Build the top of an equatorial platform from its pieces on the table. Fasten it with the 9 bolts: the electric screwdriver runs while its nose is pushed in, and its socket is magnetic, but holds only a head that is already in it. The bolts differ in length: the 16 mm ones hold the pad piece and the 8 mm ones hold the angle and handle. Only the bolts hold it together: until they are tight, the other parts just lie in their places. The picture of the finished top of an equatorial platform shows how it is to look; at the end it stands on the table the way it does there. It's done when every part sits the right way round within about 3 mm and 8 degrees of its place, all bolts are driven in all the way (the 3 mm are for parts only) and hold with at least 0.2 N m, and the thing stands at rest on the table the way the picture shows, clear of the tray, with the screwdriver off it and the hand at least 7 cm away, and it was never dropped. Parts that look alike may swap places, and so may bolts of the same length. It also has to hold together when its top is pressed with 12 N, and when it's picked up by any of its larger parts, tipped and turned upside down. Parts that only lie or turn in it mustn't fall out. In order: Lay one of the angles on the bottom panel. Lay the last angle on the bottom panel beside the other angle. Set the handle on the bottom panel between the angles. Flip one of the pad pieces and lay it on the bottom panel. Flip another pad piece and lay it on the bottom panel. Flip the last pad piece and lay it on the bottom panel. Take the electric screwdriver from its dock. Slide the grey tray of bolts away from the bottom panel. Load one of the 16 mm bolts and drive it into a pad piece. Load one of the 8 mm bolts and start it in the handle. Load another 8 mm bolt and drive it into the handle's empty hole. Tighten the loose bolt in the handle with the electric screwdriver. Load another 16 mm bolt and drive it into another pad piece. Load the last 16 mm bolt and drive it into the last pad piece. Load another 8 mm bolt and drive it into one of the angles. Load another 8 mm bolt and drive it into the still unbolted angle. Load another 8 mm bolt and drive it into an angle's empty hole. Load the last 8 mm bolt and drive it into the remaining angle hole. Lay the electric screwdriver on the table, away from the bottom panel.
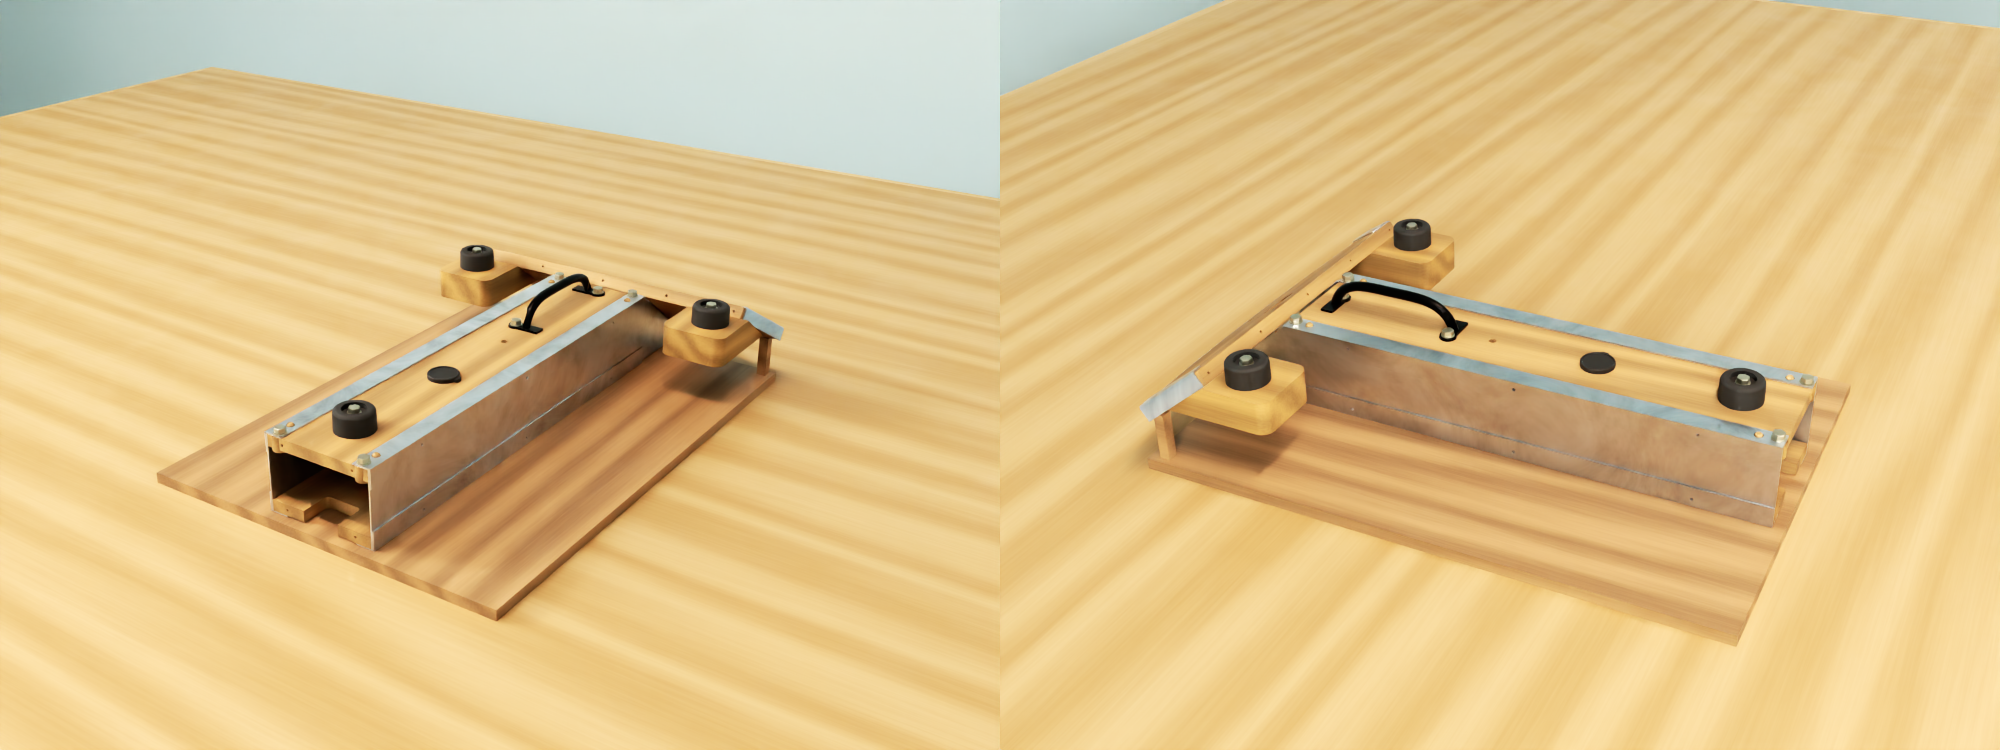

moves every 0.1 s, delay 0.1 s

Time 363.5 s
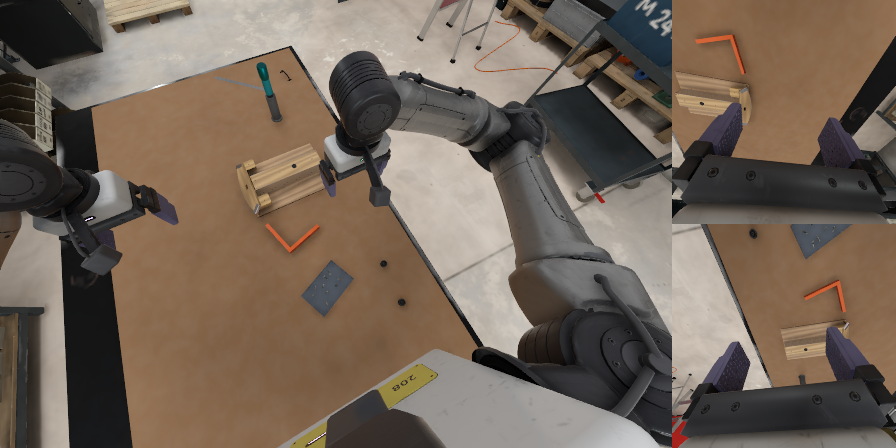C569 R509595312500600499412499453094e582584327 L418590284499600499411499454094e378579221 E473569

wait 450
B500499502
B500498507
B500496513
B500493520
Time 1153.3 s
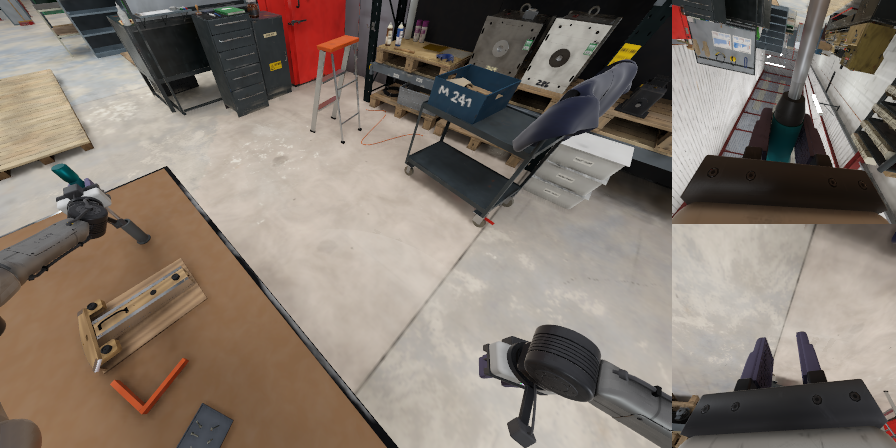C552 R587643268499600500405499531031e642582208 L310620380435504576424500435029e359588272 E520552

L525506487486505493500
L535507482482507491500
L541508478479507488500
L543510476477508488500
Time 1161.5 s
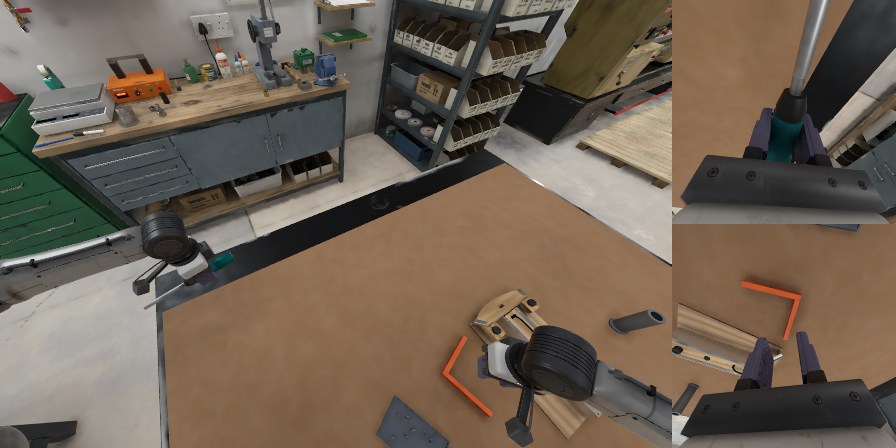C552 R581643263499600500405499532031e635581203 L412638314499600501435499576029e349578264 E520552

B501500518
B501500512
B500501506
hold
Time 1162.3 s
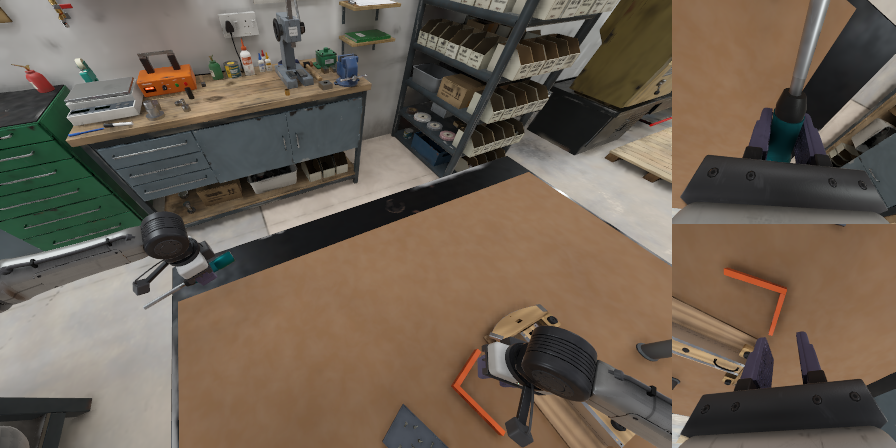C552 R581648262499600500406499533031e635586201 L413644315499600501436499577029e350583266 E520552

hold
hold
hold
hold
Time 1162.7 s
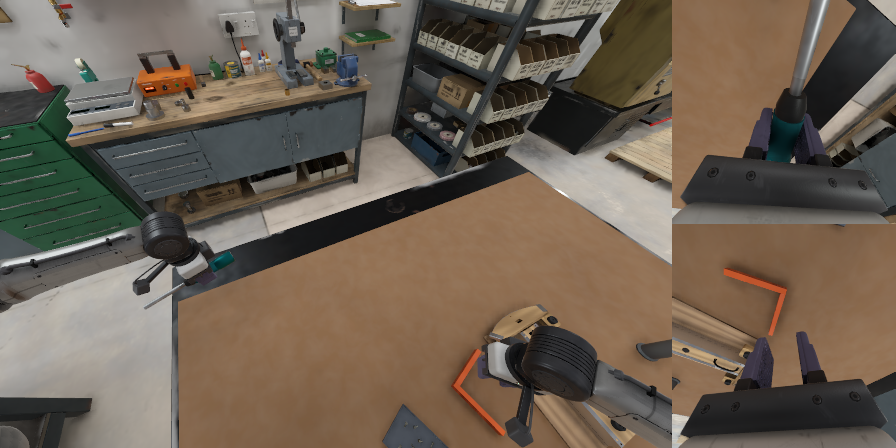C552 R581648262499600500406499533031e635586201 L413644315499600501436499577029e350583266 E520552

hold
hold
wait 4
E495502
E476510
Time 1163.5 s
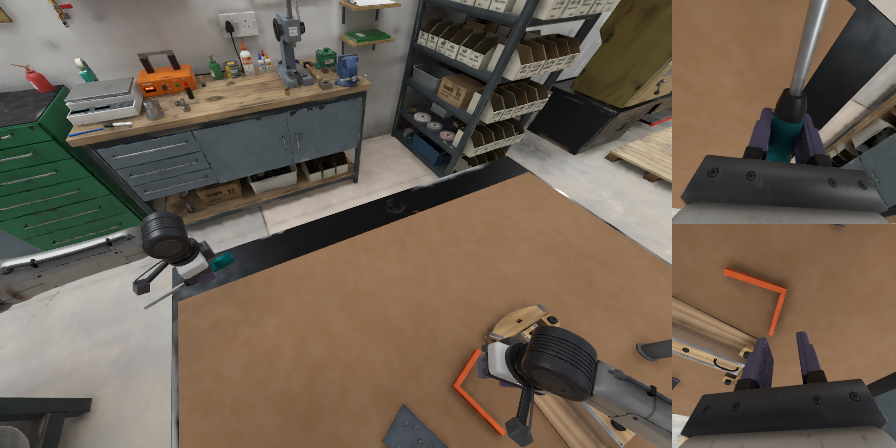C552 R581648262499600500406499533031e635586201 L413644315499600501436499577029e350583266 E520552

E449521
E429529
E428529
E449520
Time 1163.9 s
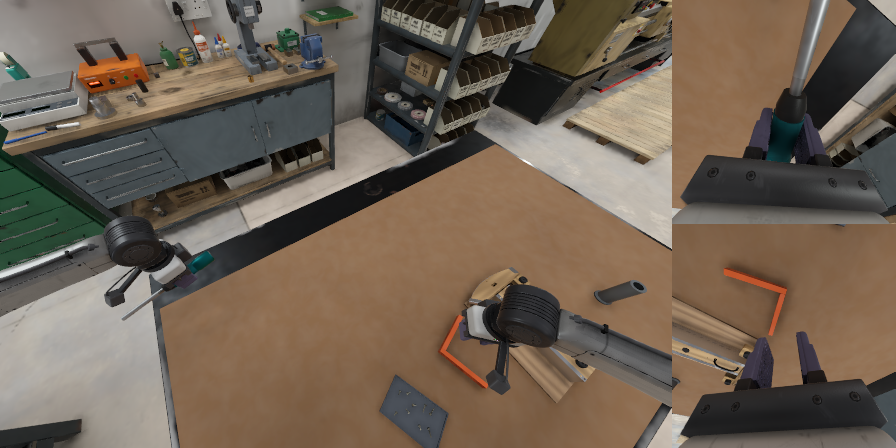C555 R577643275499600500402499521031e638581221 L404639306499600501427499568029e348578249 E510556

hold
hold
hold
hold
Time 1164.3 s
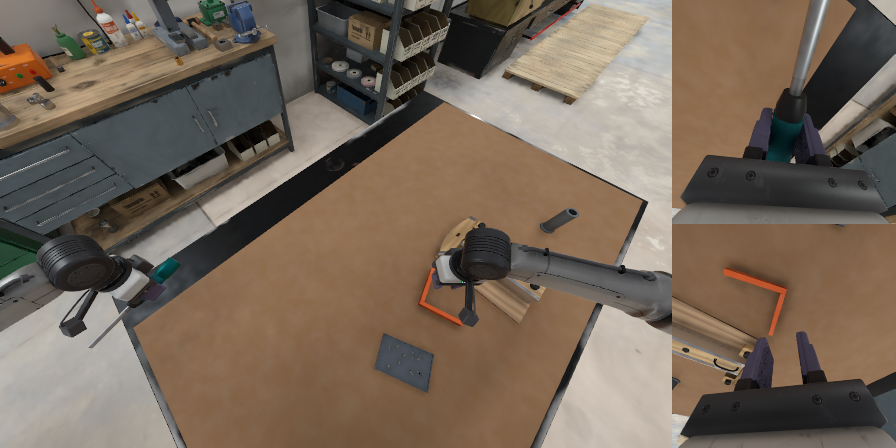C560 R567643292499600500400499499031e638581253 L391639285499600501413499550029e349578217 E500560

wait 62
R499500500500500500524 L501499500
R496498500500500502500 L505499500500501499500
R491495501500500504500 L512499501500503498500
R484490503500500508500 L520500503500506496500
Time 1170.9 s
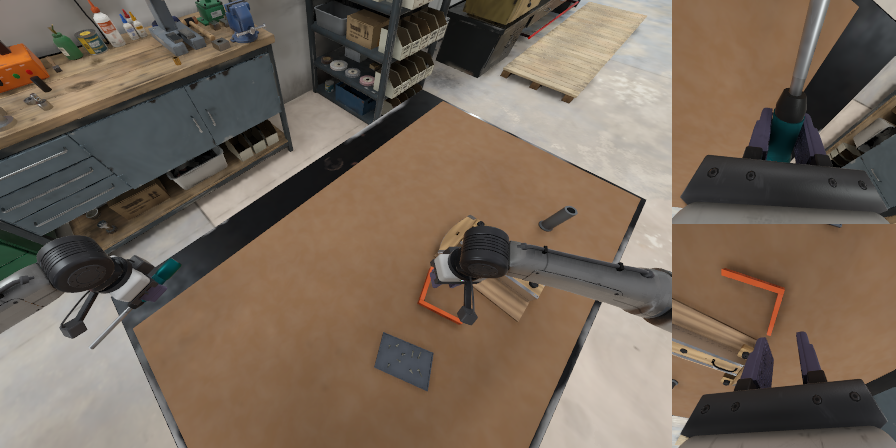C560 R566642293497600500400497498031e638581254 L392638284500600501414499551029e349579216 E500560

R476486505500500512500 L528500504501508494500
R470482506500500515500 L537500505501510492500
R465479507500500517500 L543501505501512491500
R462478508500500518500 L545503505502512491500
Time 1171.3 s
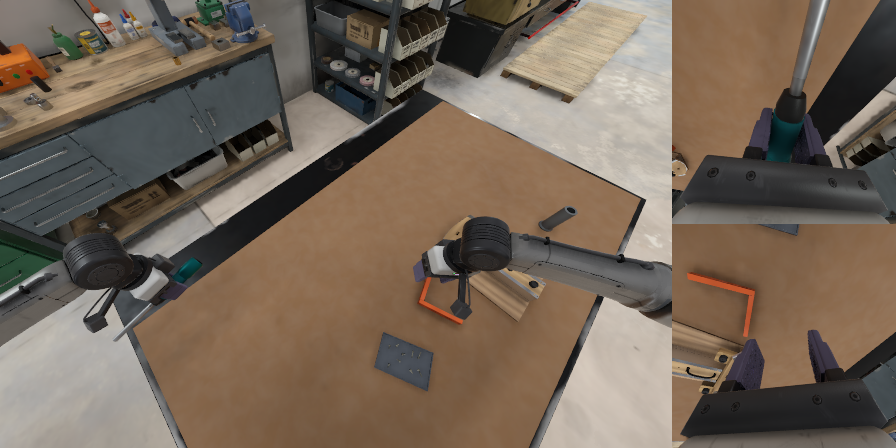C560 R554635295478598499402478498055e637581256 L406639286510599501422507562029e351585221 E500560

R460478508500500519500 L545503505502512491500
R459476507500500521500e492501510 L546500507503512490500
R458474506500500521500 L547498508503512490500
R461476506501500519500 L548499508503512490500
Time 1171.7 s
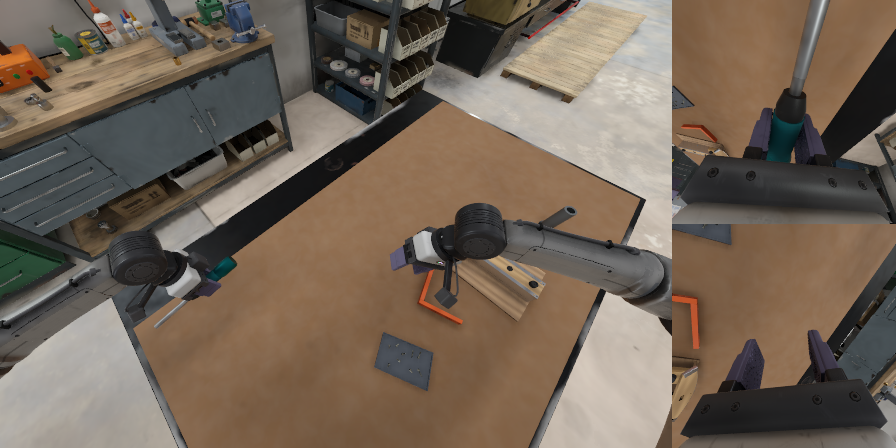C560 R537625298451587499413451498055e634582261 L426640288524597502436515576029e356598230 E500560

R464481505500500517500 L548501507504512490500
R468488504500500514500 L548501506505512490500
R473494503500500510500 L548500506505512490500
R479501502500500506500 L548498506505512490500
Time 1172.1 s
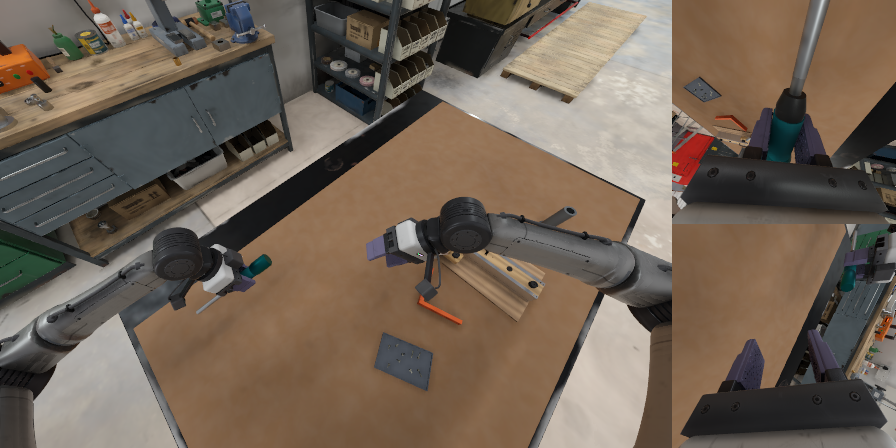C560 R522618299432573499427432498055e629586266 L447641291539592502454518587029e365610241 E500560

R485505502500500504500 L548497505506512490500
R490506501 L548499506507511490500
R495504500 L547500506507511490500
L545499506507510490500
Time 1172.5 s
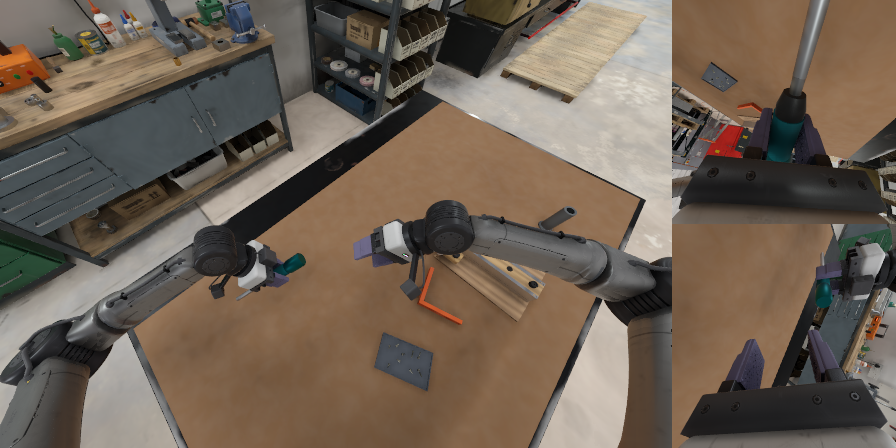C560 R516620300429570498430429498055e625589270 L468641294552585502473515595029e377620250 E500560

L542498505507510491500
L543499505507510491500
L543499506507509490500
L538499507507507492500
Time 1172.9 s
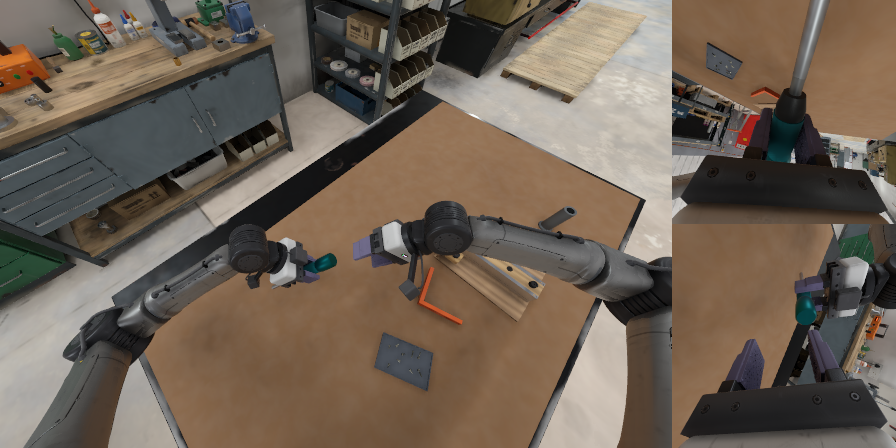C560 R516620300429570499430429498055e625589270 L488641297564577501490507599029e390628257 E500560

L530500506506506494500
L521500504504504495500
L512500503502502497500
L505499501501501499500
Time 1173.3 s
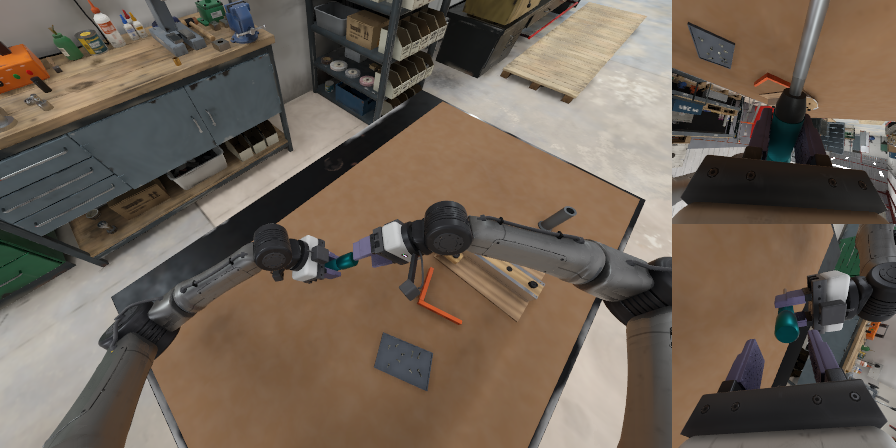C560 R516620300429570499430429498055e624589270 L500641299571571501498500600029e399632261 E500560

hold
hold
hold
hold
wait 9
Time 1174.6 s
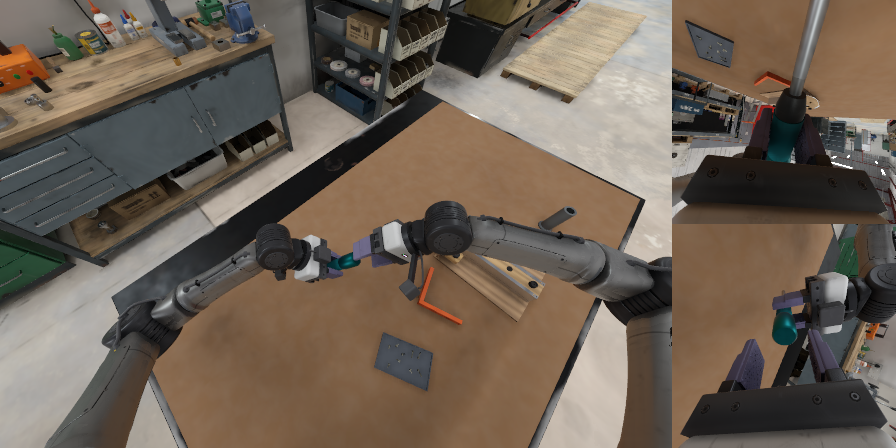C560 R516620300429570499430429498055e625589270 L501641299571571501499499600029e400633262 E500560

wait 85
R499500500
R497503500
R494506500
R488511500e492503508
R484515499
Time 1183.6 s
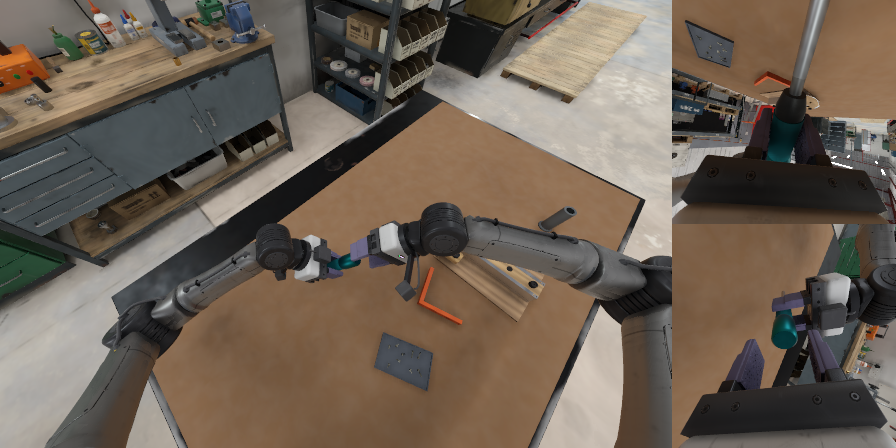C560 R514622300428570499430428498055e624590270 L501641299571571501499500600029e400633262 E500560

R484515499501500499500
R485515500
R486514501
R488513502
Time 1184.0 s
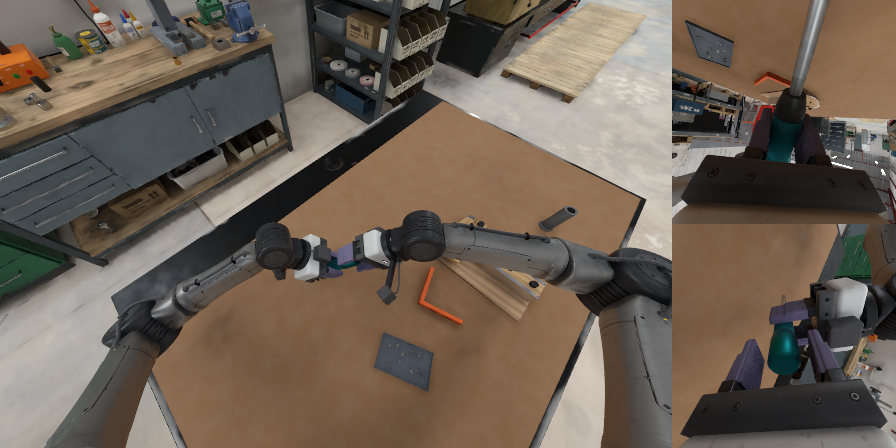C560 R507628300429571499430429498055e618592275 L501640299571571501499499600029e400632262 E500560

R490511501
R492508501
R495505501
hold
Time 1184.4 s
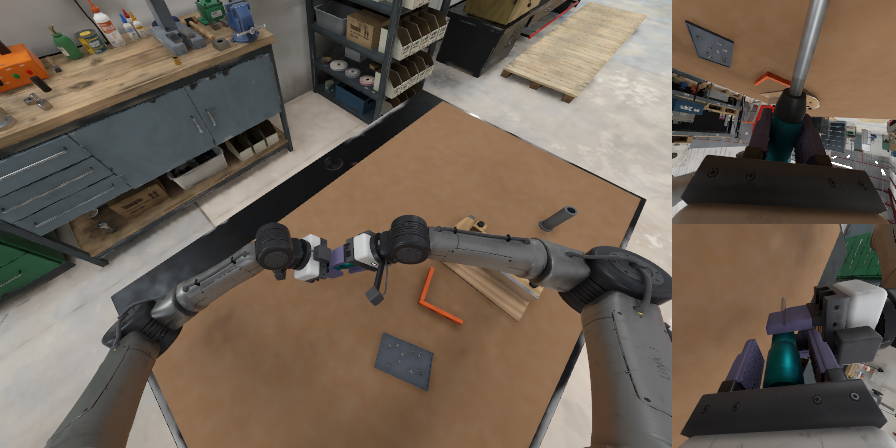C560 R503632300429570499430429498055e614596277 L501640299571571501499499600029e400632262 E500560

R500500500
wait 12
R500500499
R500500498
hold
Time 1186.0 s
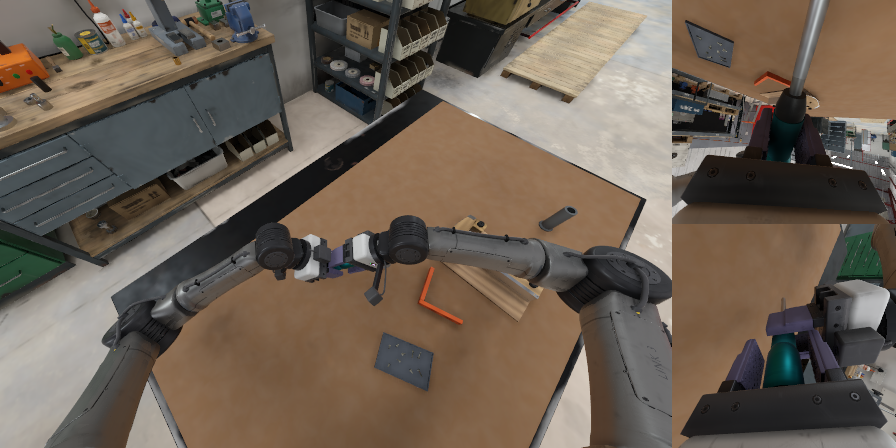C560 R502632300429570499430429498055e613596277 L501640299571571501499499600029e400632262 E500560

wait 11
R500500500500500500460
R500500500500500500460
R500500500500500500460
hold
R500500500500500500460
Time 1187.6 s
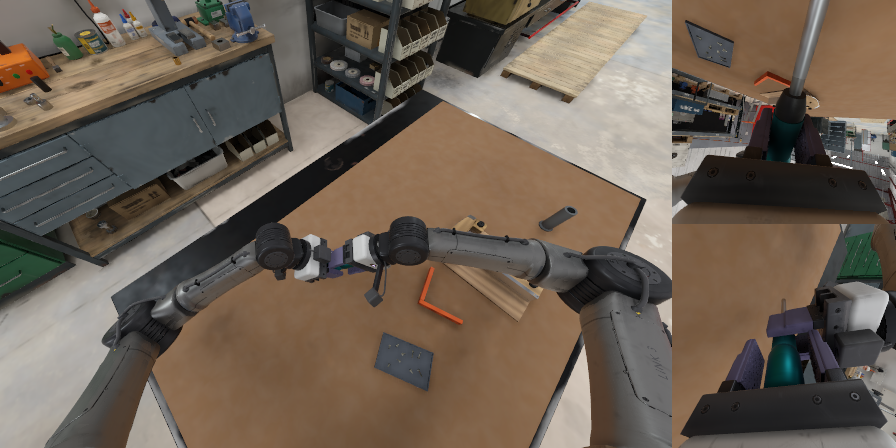C560 R502632300429570499430429498052e613596277 L501640299571571501499499600029e400632262 E500560

R500500500500500500460
R500500500500500500465
L500500501
hold
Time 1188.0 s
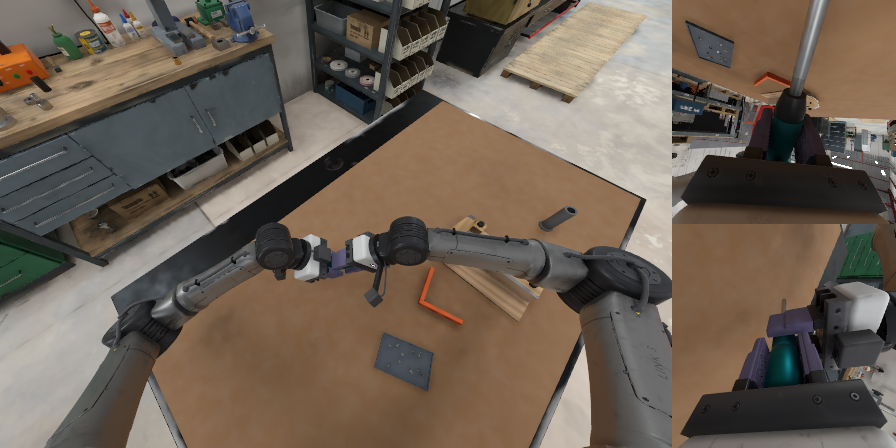C560 R503633300429571499429429498034e613596277 L501640299571571501499500600029e400632262 E500560

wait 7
L500500500500500500521
hold
hold
hold
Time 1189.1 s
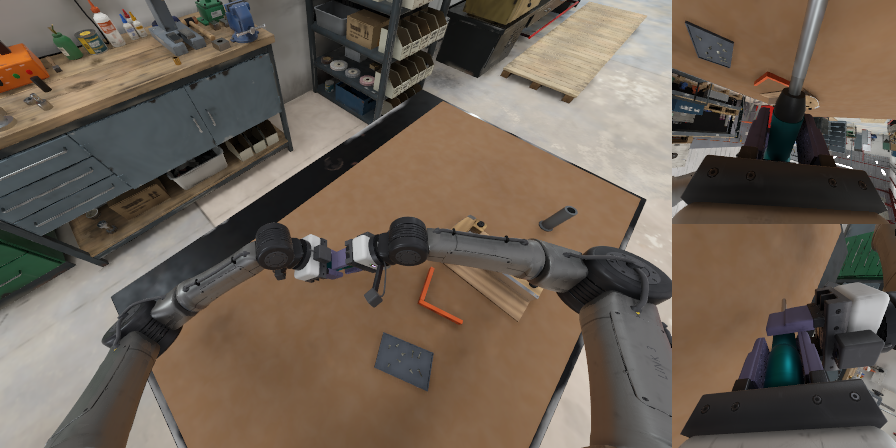C560 R502633300429571499429429498034e613596277 L501641299571571501499499600040e400632262 E500560

hold
hold
L499498500
L496496501
L491491501
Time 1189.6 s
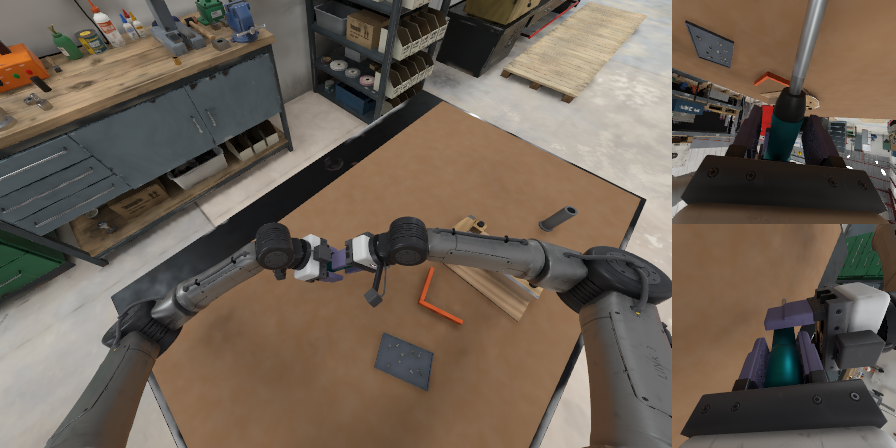C560 R502633300429571499429429498034e613596277 L501640299571571501499500600050e400632262 E500560

L486486501
L484483500
L483482500
L486484500
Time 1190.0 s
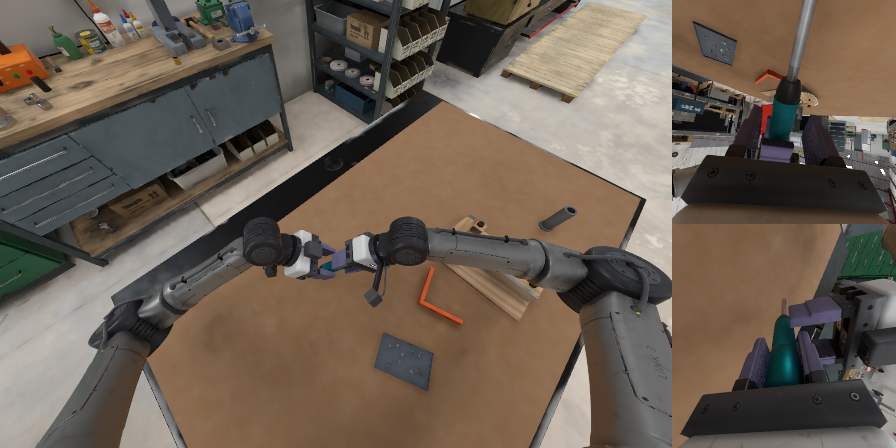C560 R502633300429571499429429498034e613596277 L495635299571571501499499600050e396629262 E500560

L491489501
L496494500
L498497500
hold
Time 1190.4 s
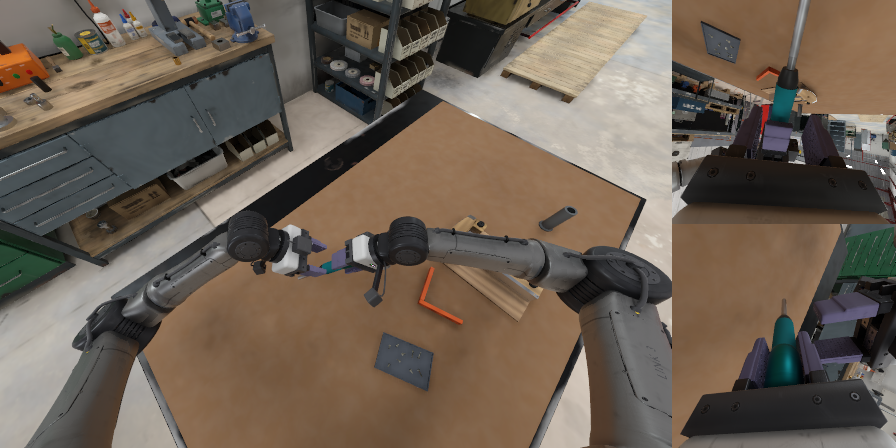C560 R502633300429571499429429498034e613596277 L491630299571571501499499600050e392626262 E500560

hold
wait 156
R501499500500500500500 L501501499500500500464
R505498500500500498500 L503503497499498501500
R510497499500500497500 L505507494497496503500
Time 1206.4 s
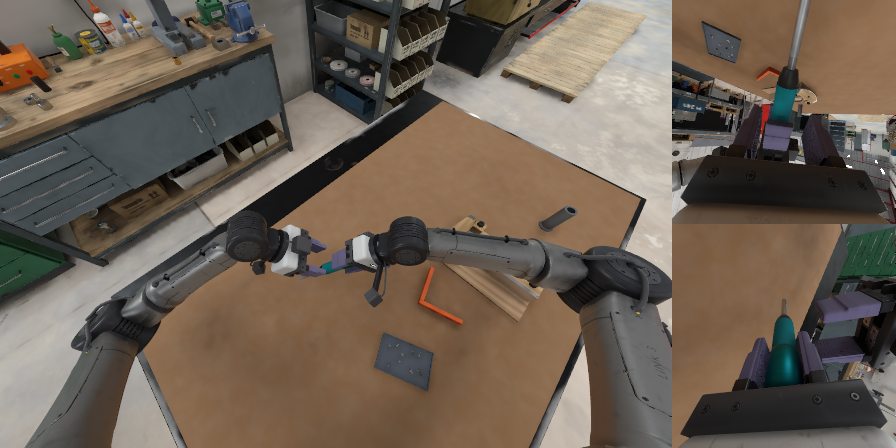C560 R503633300430571499429430498034e613596277 L491630299571571501498500600050e392626262 E500560

R519495497500500494500 L509511490494494505500
R527493496500500491500 L514515485492491507500
R534491495500500489500 L520520479491488510500
R539490495500500487500e519476489 L523524475489485513500
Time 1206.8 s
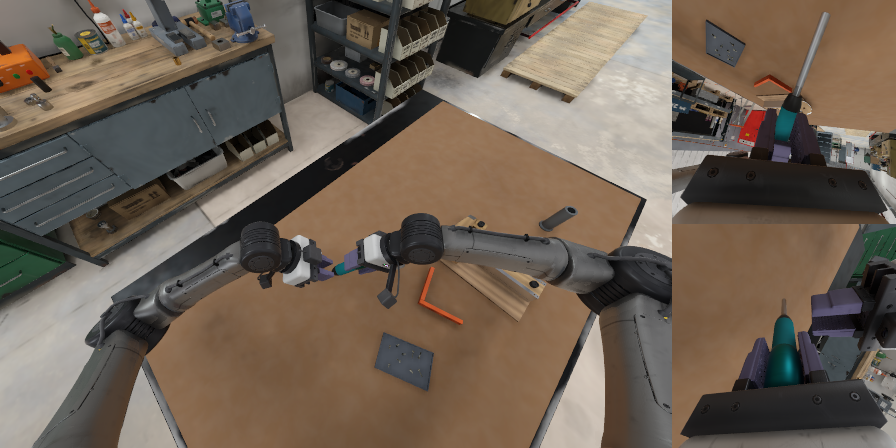C560 R512630298438578499422438498034e618592275 L496635294564577502487509599017e396628263 E500560

R544487496500500485500 L524525474488484513500
R547486496499500484500 L524525475489483513500
R546486495499500484500 L524527474490482514500
R545486494500500484500 L525528472491481514500
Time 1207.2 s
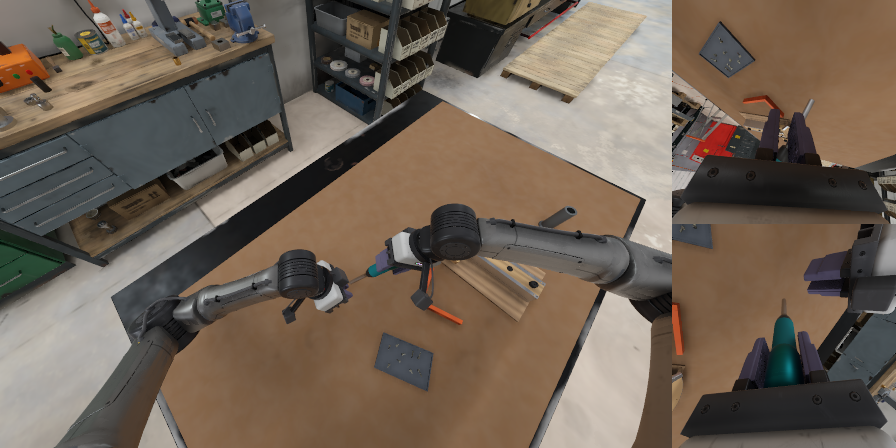C560 R531625296458591499409458498034e627582269 L506646282547588502460520589014e409635265 E500560

R545485495500500484500 L526529470492480514500
R544486495500500485500e515481483 L526528471493480514500
R542487495500500485500 L525527473494480513500e543518487
R540487495500500486500 L525525474495481513500
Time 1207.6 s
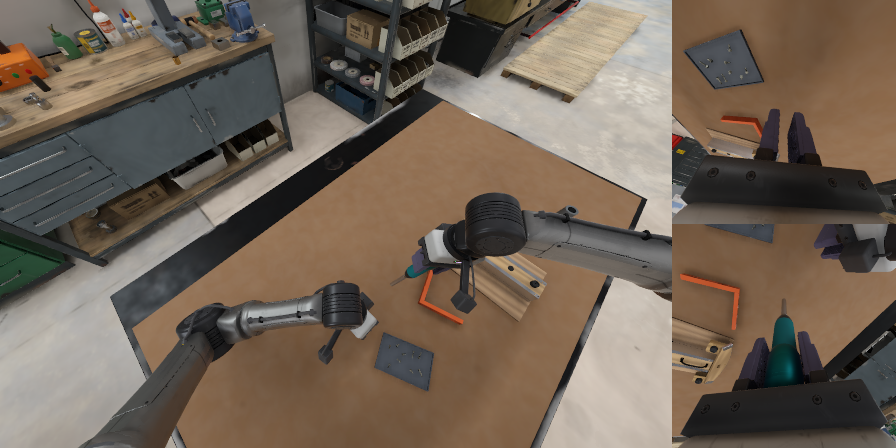C560 R548620291480598500402480499034e632574258 L516659266526596502431518571014e426644260 E500560

R535488497500500488500 L525523474496481513500e538501498
R530491498500500490500 L524523475497481513500e535494509
R521492500500500493500 L520519481499484511500e530492509
R513495500500500495500 L515516486499487508500e523494505
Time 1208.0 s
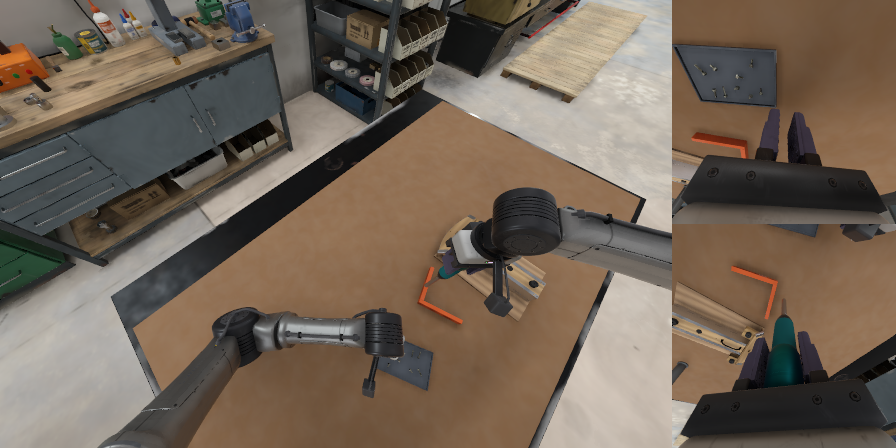C560 R565615293497600500400497498034e639568255 L529669259507600501412505547014e445646261 E500560

L510512490499491505500e516496503
L506507494499495503500
hold
L501501499e501498502
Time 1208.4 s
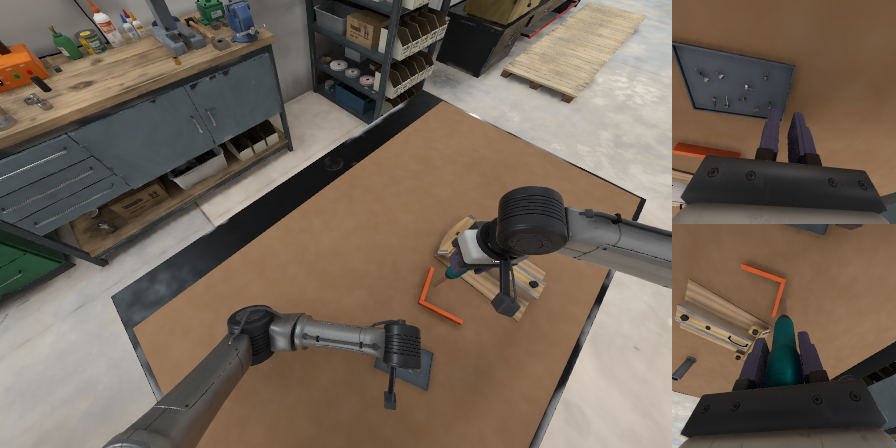C560 R567615293500600500400500498034e639568254 L533674255499600500407499536014e453644262 E500560

L500500500500500500500
hold
hold
hold
hold
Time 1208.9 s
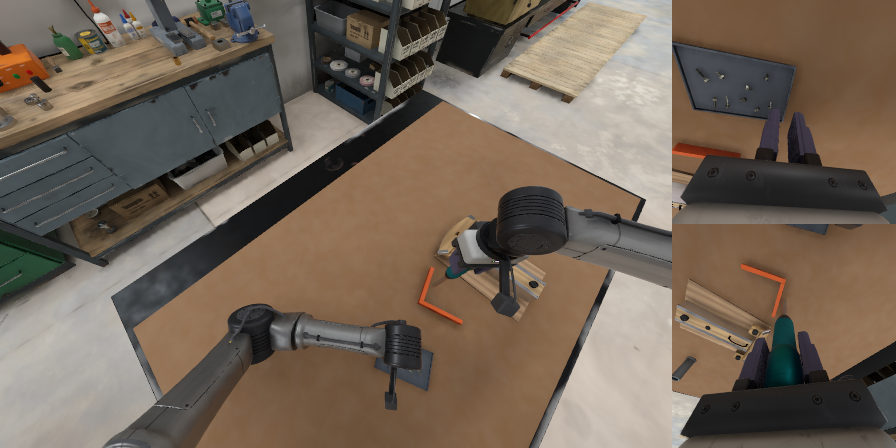C560 R567615293500600500400500498034e639568254 L533674255499600500407499536014e453644262 E500560

hold
hold
hold
hold
L500500500
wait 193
L500501500
L499504500
L499509501
L498516501
L498521500
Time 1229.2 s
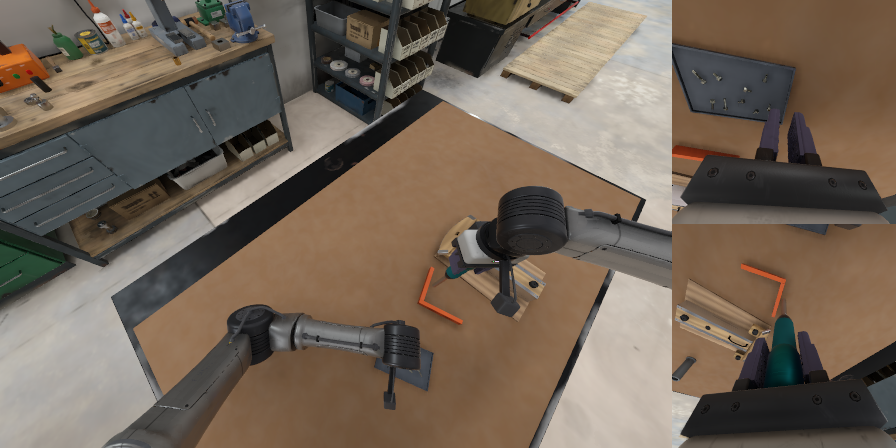C560 R567615293500600500400500498034e639568254 L533676255499600500407499536014e453644262 E500560

L498521500
L499518500
L500513501
L500508501
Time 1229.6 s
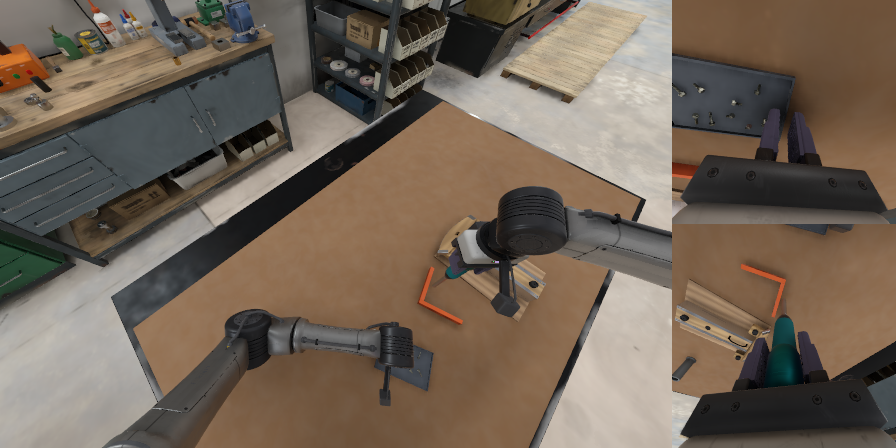C560 R567615293500600500400500498034e639568254 L532685255499600500407499536014e451646260 E500560

L500505501
L500503500
L500502500
hold
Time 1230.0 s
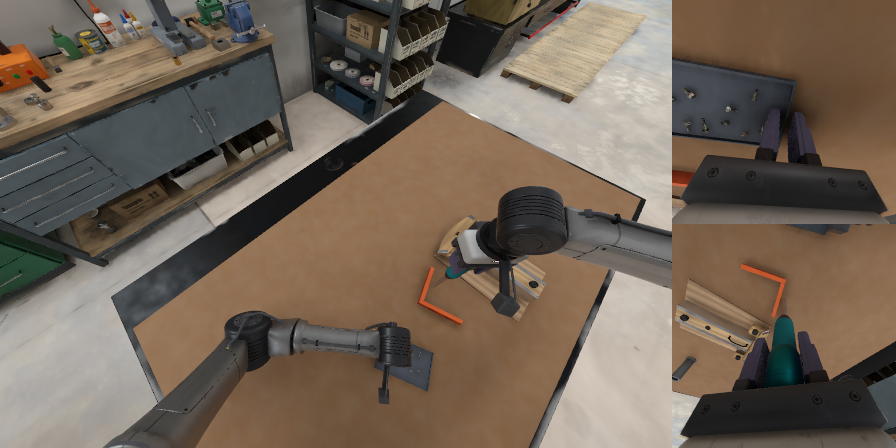C560 R567615293500600500400500498034e639568254 L532688255499600500407499536014e451647259 E500560

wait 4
L500500500500501500486
hold
L500501500500500500500
hold
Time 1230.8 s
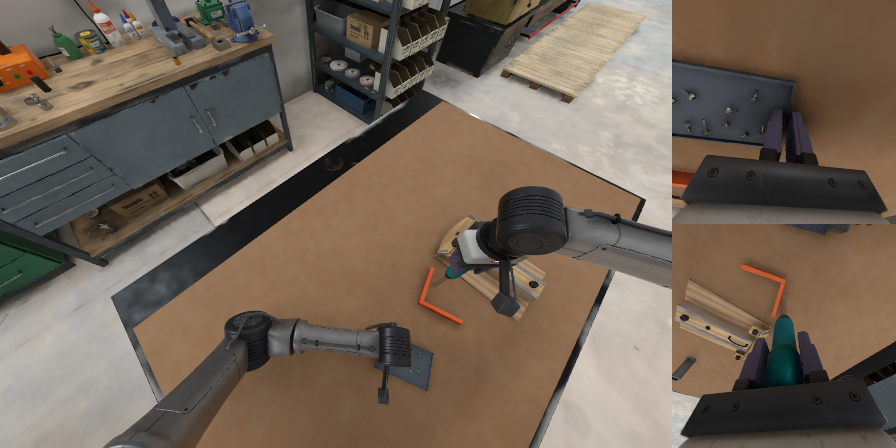C560 R567615293500600500400500498034e639568254 L532688255499600500407499537006e450647259 E500560

hold
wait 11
L499501501
L497501502500500500500
L492501504
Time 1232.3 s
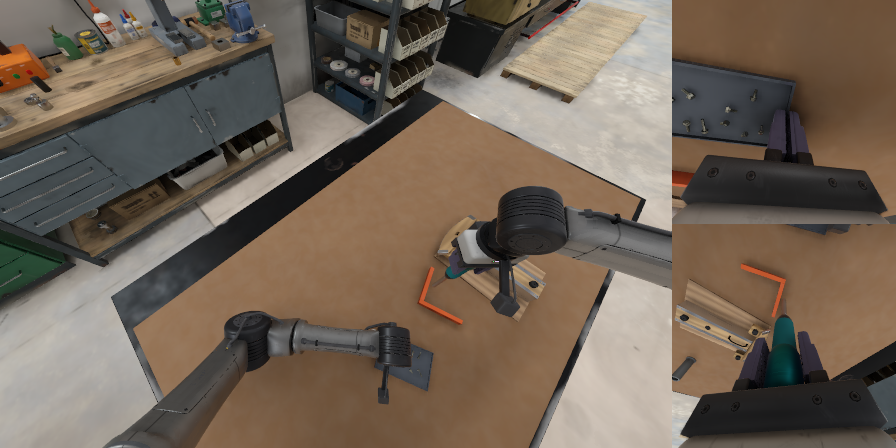C560 R567615293500600500400500498034e639568254 L532688255499600500407499536003e450647259 E500560

L485500507
L477500510500499501500
R498499501 L470500513501498502500
L467500515501498501500e471495507
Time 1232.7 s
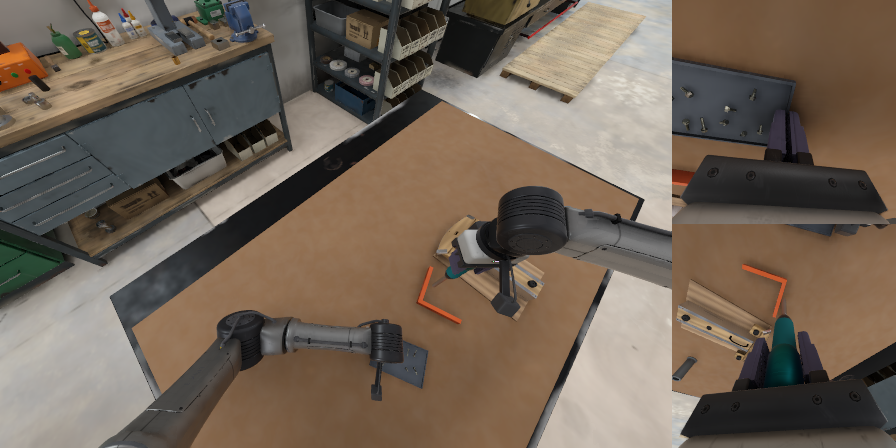C560 R565612291500600500400500499034e637565251 L526685255500600500407500537003e443645259 E500560

L465500516500498501500
L463500517
L462501516500498501500
L460501516
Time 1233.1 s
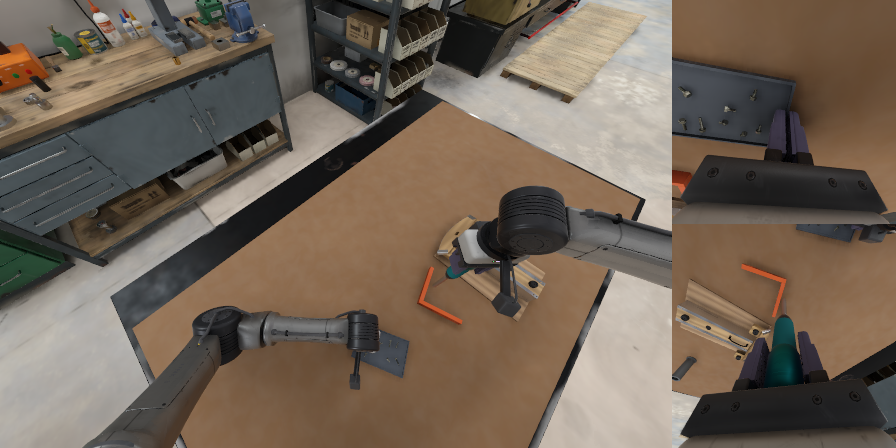C560 R567614292500600500400500498034e639568254 L515687262500600500406500534003e432645261 E500560

L459500518501499502500
L458497518
L458496517501498502500e465487501
L466497514
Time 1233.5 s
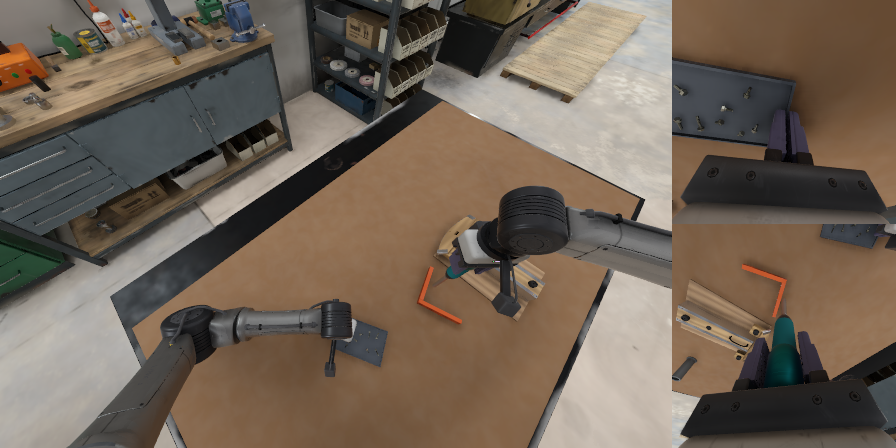C560 R566614293500600500400500498034e639568254 L499687268500600500406500533003e417642261 E500560

L473499513
L476499512
L479499510
L484499508
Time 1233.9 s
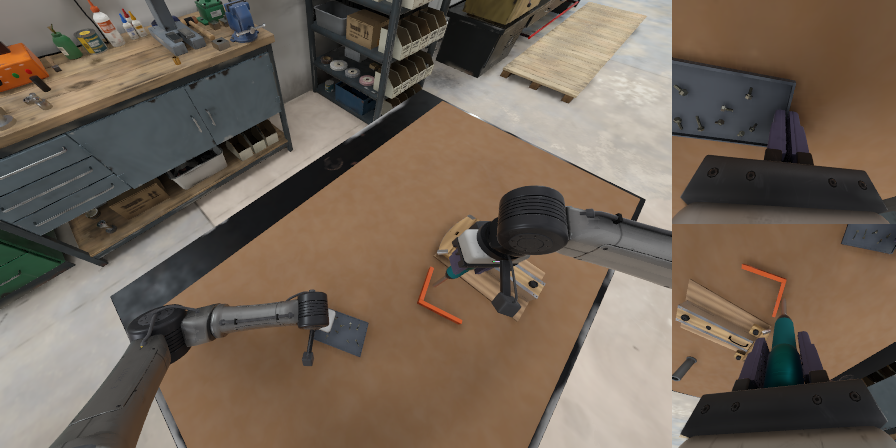C560 R567614292500600500400500498034e639568254 L486687273499600500405499532003e405637260 E500560

L490499506
L495499503
L498499502500499500500
L498501502500499500515
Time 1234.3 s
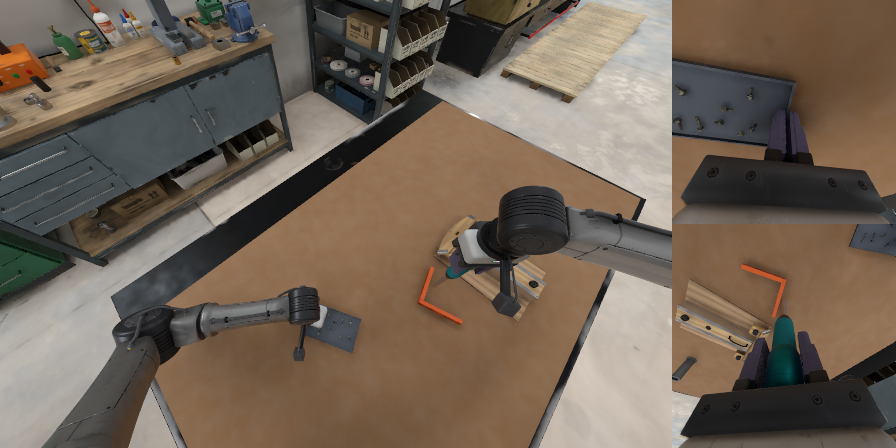C560 R567614292500600500400500498034e639568254 L482687275499600500405499532003e401635259 E500560

L499501502500499500509
hold
hold
hold
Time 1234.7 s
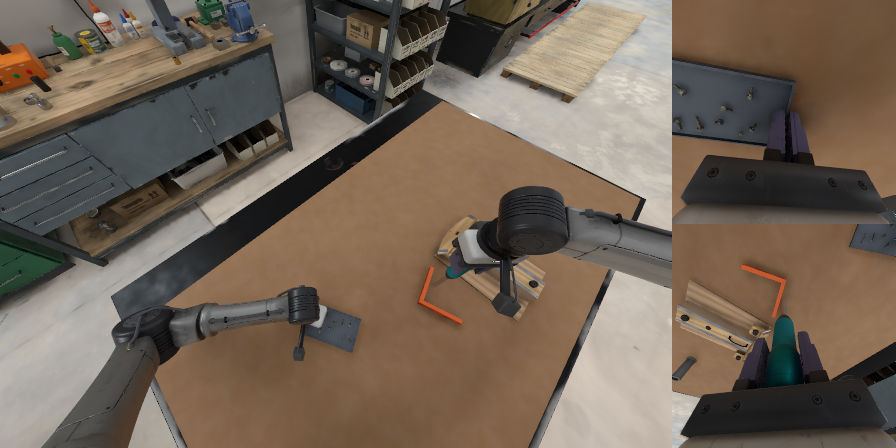C560 R567615293500600500400500498034e639568254 L481687276499600500405499531009e401635259 E500560

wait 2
L500501499
hold
L500500499
L500497499
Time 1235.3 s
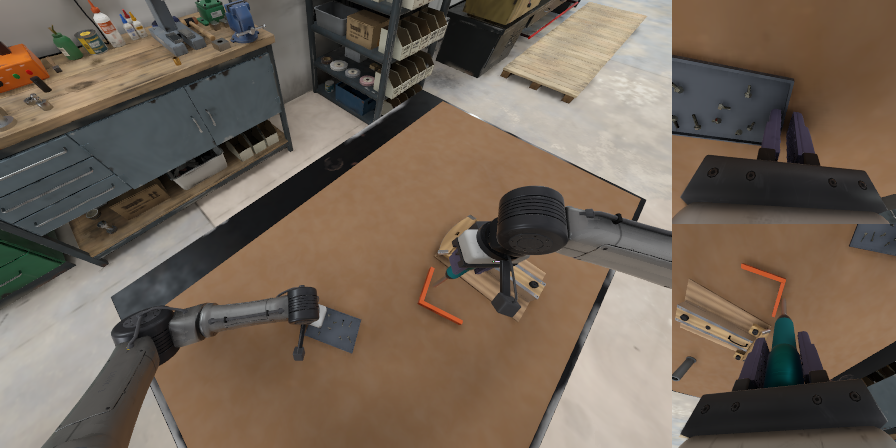C560 R567614293500600500400500498034e639568253 L481687276499600500405499531012e401635259 E500560

L500493500
L501488501
L500484500
L500482499
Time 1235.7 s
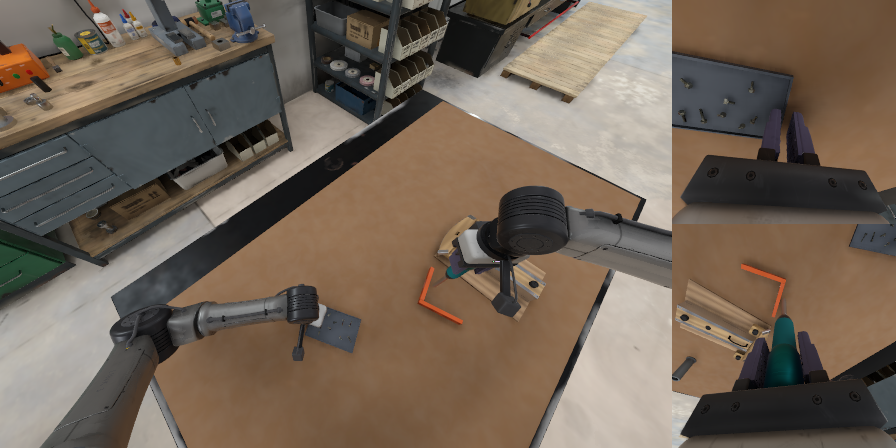C560 R567614293500600500400500498034e639568254 L481684276499600500405499531012e401635260 E500560

L500480500e498492508
L500481500
L500485500
L500490500
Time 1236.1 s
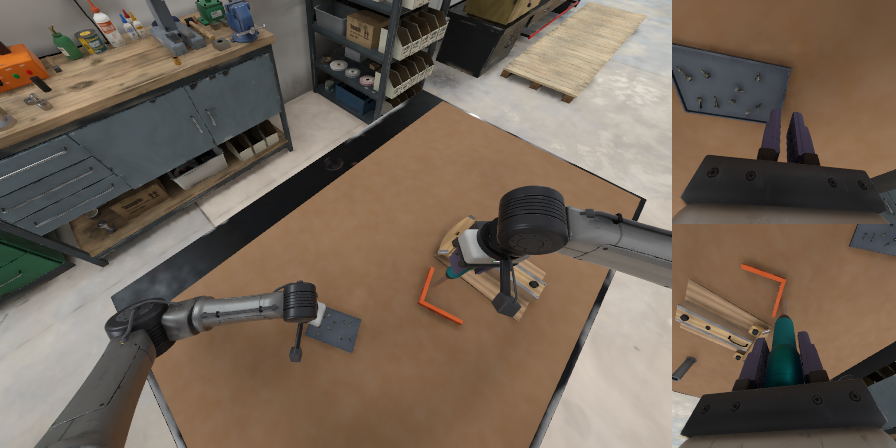C560 R567614293500600500400500498034e639568253 L481675275499600500405499531012e400632262 E500560

L501493500
L501496501
hold
hold
